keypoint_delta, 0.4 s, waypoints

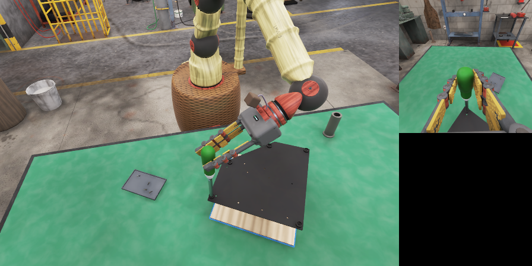R -6 464 385, -84 48 -24, -28 0 96, 35. Base. Camera 776, -4 70 71, 100 6 0

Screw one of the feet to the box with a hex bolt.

R500502500497501509502500491 B500499500
